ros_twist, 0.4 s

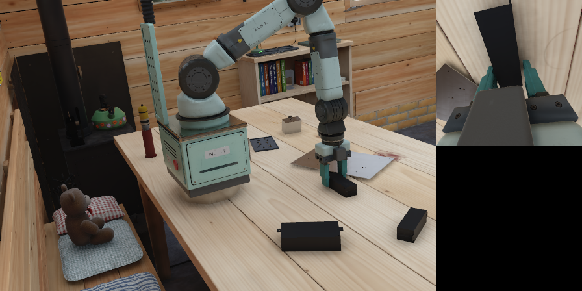R 336 -198 20, 0 0 -100, -100 4 0, 48. Camera -417 -1296 622, 32 89 -33, 92 -37 -11

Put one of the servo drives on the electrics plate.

twist: {linear: {x: 0.000, y: 0.000, z: 0.008}, angular: {x: 0.00, y: 0.00, z: 0.00}}
gripper: {position: 0.001}
